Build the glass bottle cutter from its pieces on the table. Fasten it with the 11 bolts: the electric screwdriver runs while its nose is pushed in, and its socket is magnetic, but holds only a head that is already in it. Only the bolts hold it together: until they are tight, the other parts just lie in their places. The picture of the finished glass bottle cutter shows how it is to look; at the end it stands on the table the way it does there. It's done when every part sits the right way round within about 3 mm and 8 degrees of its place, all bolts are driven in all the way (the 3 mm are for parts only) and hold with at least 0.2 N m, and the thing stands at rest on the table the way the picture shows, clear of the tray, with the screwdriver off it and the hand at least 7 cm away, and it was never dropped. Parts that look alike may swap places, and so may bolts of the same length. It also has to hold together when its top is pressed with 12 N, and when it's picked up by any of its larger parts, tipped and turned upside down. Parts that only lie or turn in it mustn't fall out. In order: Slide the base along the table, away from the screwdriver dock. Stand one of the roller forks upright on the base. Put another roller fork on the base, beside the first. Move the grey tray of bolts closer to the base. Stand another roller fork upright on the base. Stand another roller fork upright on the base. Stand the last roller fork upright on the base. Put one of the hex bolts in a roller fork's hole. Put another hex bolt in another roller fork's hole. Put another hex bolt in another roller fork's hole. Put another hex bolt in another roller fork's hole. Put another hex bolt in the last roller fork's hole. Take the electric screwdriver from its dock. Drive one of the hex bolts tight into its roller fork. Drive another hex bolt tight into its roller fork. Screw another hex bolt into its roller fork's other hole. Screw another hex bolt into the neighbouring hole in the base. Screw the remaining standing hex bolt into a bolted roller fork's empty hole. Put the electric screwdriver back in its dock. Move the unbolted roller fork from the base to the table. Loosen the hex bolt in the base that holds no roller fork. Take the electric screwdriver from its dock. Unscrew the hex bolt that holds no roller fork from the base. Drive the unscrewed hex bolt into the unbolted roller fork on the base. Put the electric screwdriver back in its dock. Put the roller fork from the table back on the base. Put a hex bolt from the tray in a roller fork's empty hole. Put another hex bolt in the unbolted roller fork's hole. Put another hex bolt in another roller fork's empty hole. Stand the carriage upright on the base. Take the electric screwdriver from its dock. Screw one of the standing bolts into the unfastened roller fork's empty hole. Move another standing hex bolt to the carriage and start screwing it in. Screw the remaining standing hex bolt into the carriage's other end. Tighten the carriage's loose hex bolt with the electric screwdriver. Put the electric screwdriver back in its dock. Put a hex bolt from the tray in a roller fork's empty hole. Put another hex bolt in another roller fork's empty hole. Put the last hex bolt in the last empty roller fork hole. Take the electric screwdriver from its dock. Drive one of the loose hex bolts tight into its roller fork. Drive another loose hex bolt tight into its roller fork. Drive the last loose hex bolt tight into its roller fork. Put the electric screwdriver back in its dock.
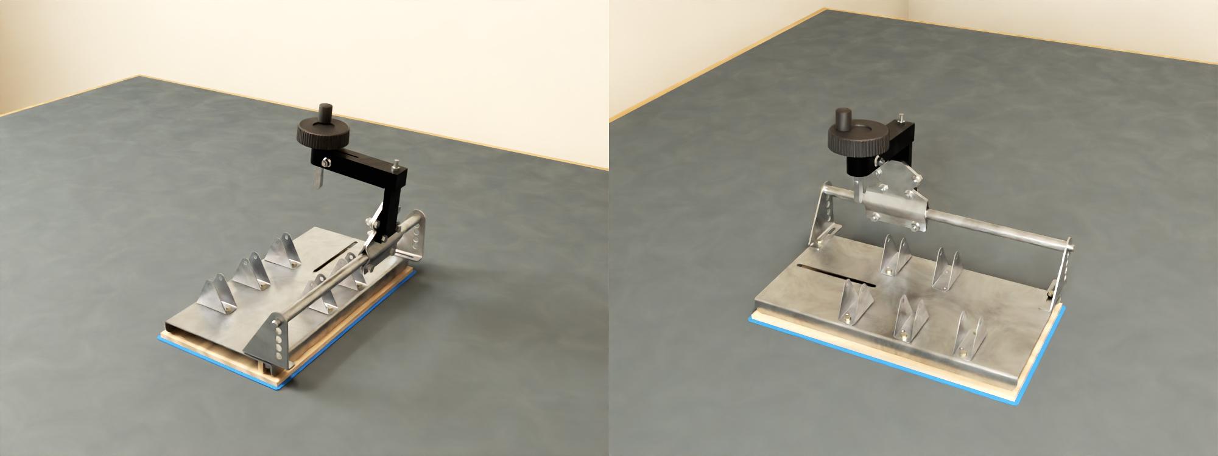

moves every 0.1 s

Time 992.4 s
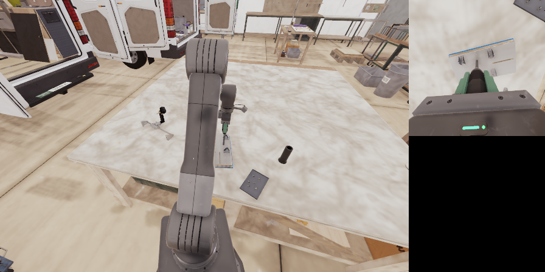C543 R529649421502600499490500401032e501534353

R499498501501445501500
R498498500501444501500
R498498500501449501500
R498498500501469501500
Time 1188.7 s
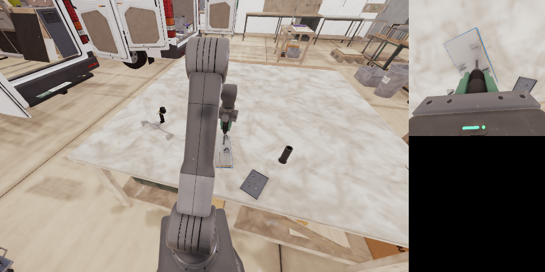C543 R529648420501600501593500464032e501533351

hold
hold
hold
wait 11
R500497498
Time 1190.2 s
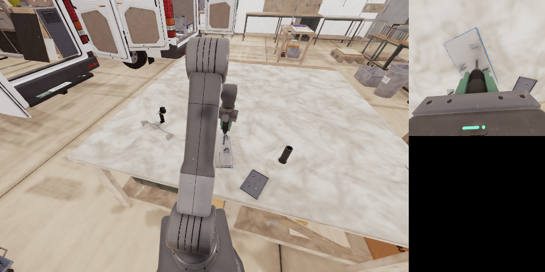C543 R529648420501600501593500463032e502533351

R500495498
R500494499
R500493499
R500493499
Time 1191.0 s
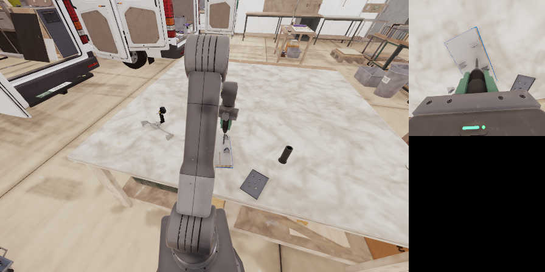C543 R529645419501600501593500463032e501531349

R498498494
hold
hold
hold
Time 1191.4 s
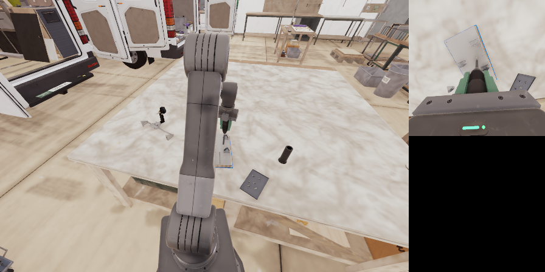C543 R529645418501600501593500463032e501531348

hold
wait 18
R499498499500510500500
R500498500500532500500
R500498500500549500500
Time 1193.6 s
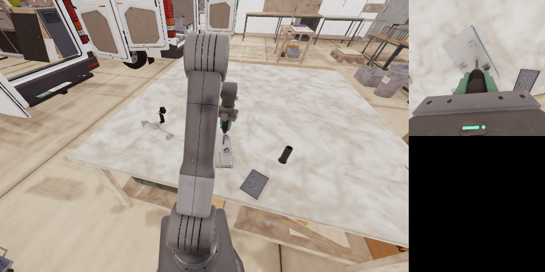C543 R529645418501600501588500453032e501531348

R500499500500555500500
R500499500500556500500
R500499499500556500500
R500499499500556499500
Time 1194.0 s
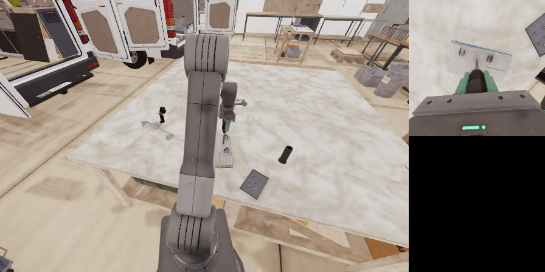C543 R529645418501600500517500401032e501531349

R500498499500556499500
R500498500500556500500
R500498500500556500500
R500498500500556500500
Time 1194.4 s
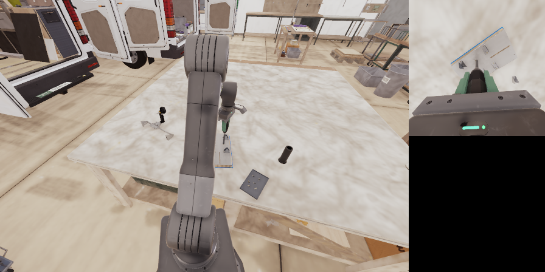C543 R529645419501600499439500421032e501532349

R499498500500557500500
R499499500500557500500
R499499500500556500500
R499499500500556500500
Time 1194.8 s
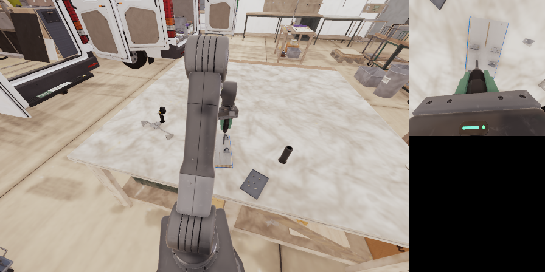C543 R529645419501600499400501492032e501532350

R499498500500556500500
R499498500500556500500
R499498500500556500500
R500499500500557500500
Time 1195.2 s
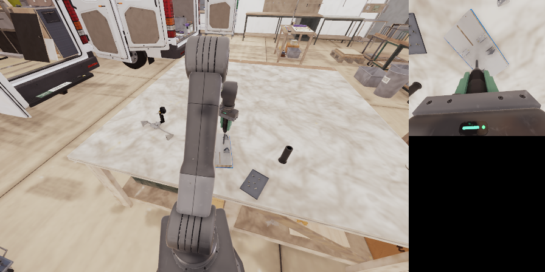C543 R529645419500600499427501568032e501532350

R500499500501557500500
R500499500501556500500
R500498499500556500500
R500498500500556500500
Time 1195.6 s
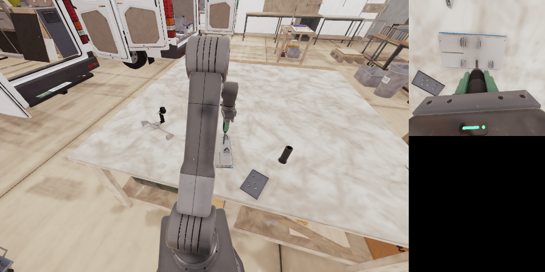C543 R529646420499600500491500600032e502532350

R500498500500556500500
R500498500500556500500
R500499501500557500500
R500499501500557499500
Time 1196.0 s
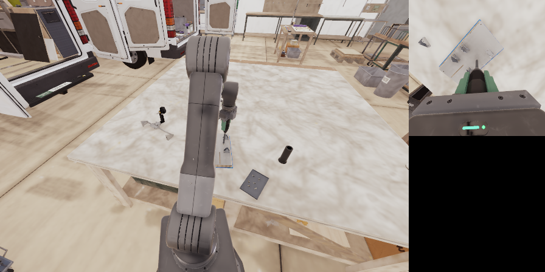C543 R529646420499600501575500566032e502532350

R500499500500556499500
R500499498500545500500
R500499498500524500500
hold
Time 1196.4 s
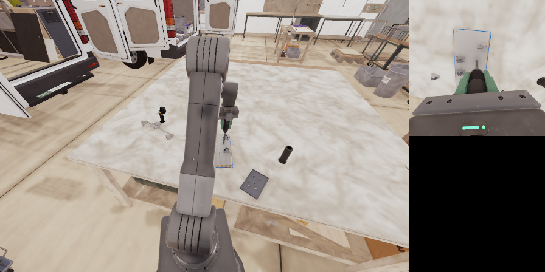C543 R530646420500600501599500512032e502532350

R499498499500501500500
hold
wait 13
R500499500
R500500500
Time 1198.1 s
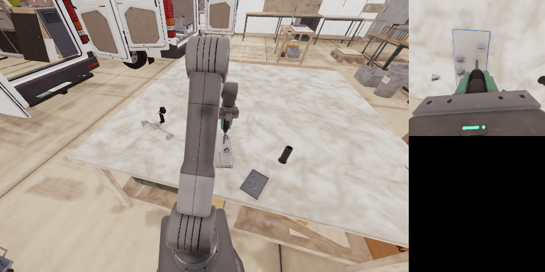C543 R530646420500600501600500509032e502533351

R499501500
R499501500
R499501499500497500500
R500501499500491500500
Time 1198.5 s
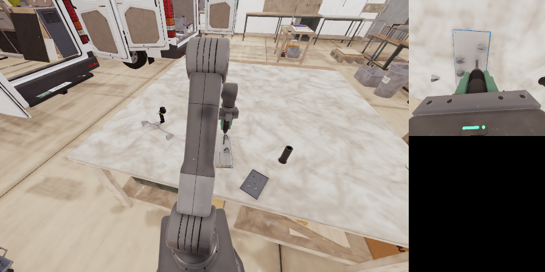C543 R530647421500600501599500511032e502533351

R499500499500484500500
R499499500500480500500
R498498500501477500500
R498498499501475500500
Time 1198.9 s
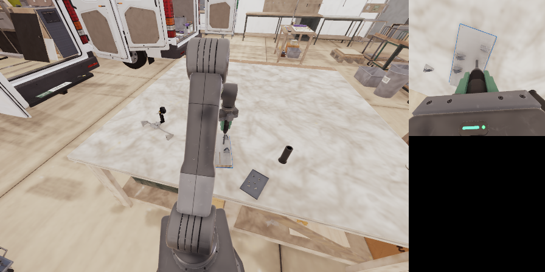C543 R529648421500600501593500538032e502533352

R499498498500474500500
R500498498500474500500
R500499498500475500500
R501499499500475500500
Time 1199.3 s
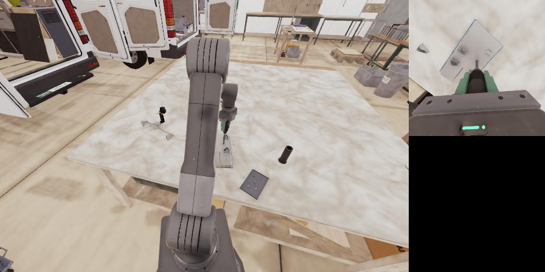C543 R529648421499600501572500570032e502533351

R501499500500474500500
R500499501500474500500
R499499500500474500500
R498499499500474500500
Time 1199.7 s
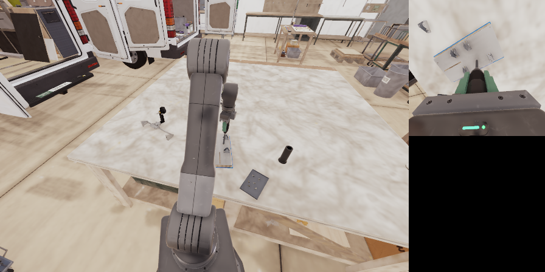C543 R529648421499600500540501592032e502534352

R498499498500475500500
R498498497500475500500
R499498497500474500500
R500498497501474500500
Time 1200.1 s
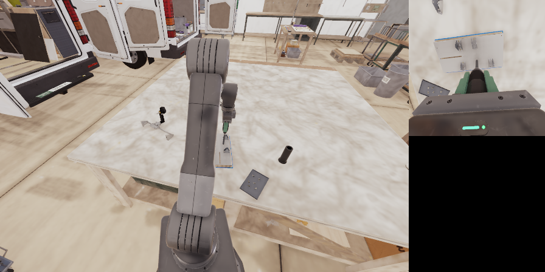C543 R529648421499600499503501600032e502534352

R500498498501474500500
R499498500500474500500
R499499500500470500500
R499500499500464500500
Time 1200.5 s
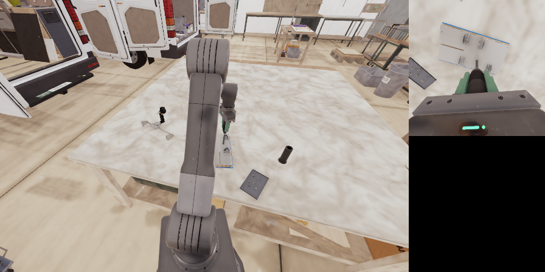C543 R529648421499600499469500595032e502534352

R499501498500460500500
R500501498500458500500
R500501499500468500500
R500501499500485500500
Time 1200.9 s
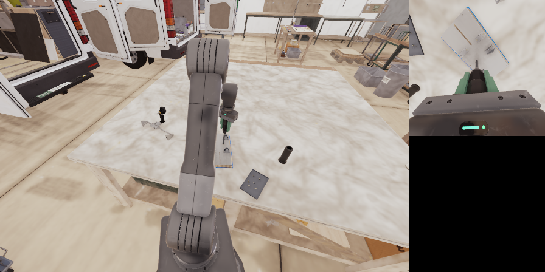C543 R529648421499600499420500560032e502534352

hold
hold
hold
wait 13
R500500499
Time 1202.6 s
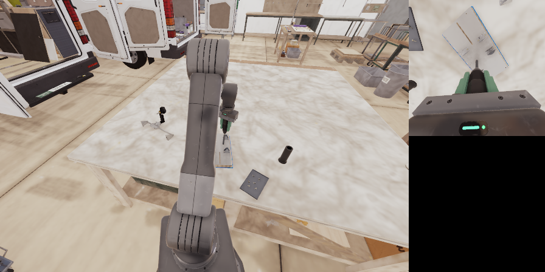C543 R529648421499600499418500557032e502534352

R501497499
R501496498
R501494498
R500493498
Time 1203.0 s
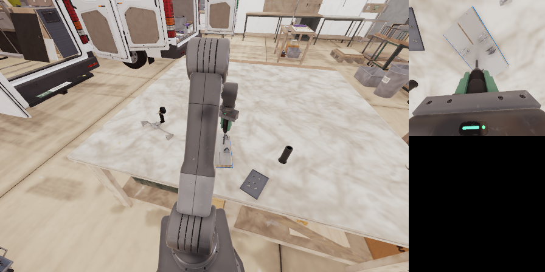C543 R530647420499600499418500557032e502533352

R500493499
R500494501
R502496503
R503497504
